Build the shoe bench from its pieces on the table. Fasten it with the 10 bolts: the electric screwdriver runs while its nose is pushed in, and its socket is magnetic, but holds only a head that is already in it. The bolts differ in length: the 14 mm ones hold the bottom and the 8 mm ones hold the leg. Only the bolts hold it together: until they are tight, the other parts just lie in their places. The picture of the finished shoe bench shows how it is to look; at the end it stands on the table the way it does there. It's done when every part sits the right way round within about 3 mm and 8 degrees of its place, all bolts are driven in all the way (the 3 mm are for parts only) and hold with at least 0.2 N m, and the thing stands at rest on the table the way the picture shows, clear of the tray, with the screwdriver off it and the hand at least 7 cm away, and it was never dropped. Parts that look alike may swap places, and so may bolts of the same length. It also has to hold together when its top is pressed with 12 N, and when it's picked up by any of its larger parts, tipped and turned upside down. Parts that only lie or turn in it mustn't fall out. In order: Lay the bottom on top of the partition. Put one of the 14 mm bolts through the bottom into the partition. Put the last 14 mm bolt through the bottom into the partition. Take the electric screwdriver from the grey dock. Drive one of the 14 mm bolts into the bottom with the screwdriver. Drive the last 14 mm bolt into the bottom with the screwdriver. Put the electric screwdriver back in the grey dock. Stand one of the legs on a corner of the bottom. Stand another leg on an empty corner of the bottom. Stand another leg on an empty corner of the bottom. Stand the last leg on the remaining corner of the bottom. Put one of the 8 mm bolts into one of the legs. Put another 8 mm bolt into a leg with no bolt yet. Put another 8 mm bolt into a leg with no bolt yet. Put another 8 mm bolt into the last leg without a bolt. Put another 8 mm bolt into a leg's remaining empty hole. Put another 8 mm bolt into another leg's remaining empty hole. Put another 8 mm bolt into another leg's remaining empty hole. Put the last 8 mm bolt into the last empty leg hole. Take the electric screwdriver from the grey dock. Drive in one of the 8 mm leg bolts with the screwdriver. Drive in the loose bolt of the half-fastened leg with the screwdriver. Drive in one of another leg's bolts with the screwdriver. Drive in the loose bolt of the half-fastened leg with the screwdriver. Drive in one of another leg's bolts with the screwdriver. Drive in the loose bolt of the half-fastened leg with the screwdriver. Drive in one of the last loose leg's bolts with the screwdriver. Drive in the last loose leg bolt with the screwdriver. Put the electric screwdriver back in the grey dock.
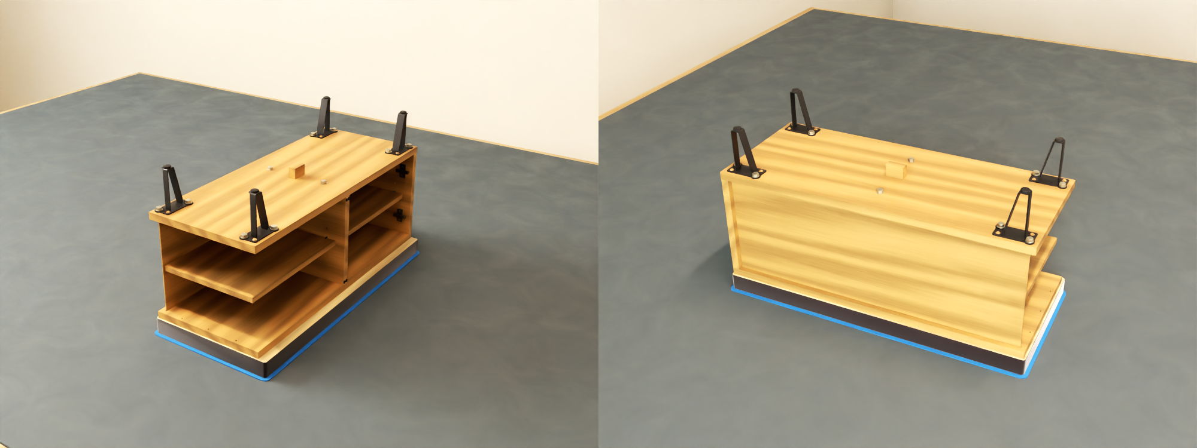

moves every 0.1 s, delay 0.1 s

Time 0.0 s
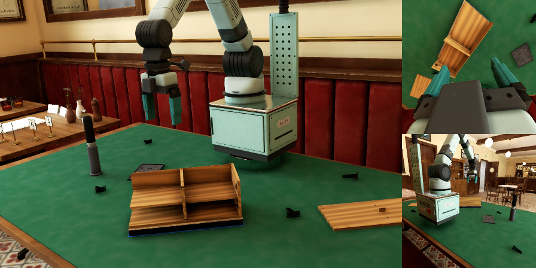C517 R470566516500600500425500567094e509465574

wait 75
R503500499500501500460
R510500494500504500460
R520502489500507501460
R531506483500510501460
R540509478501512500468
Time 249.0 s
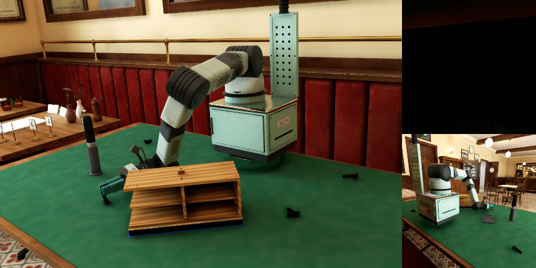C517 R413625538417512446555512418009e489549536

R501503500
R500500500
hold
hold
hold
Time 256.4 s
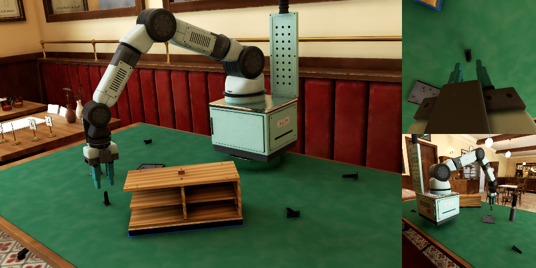C517 R415622541499600499416498445032e466505570

R500501500
hold
hold
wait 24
R500502500500500499490
R500507501
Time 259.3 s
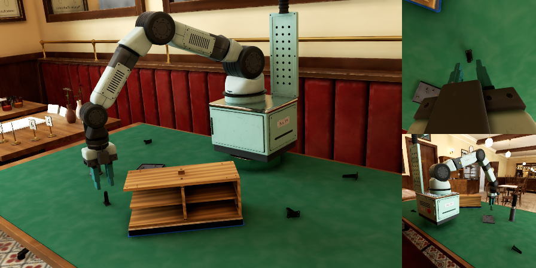C517 R415623541500600500416500446028e465506570

R499513501500499500500
R499516500
R500516500
R500513500
R500509500
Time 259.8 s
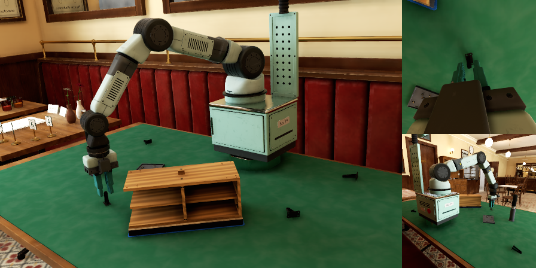C517 R415630541500600500416500446022e463511569

hold
R500501500
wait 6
R500500500500500500494
hold
hold
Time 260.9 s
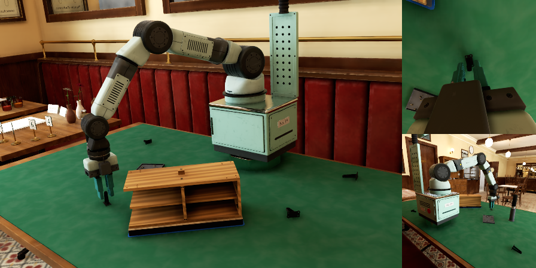C517 R415631541500600500416500446016e463512569

R500500500500500500494
hold
R500500500500500500497
hold
R500500500500500500497
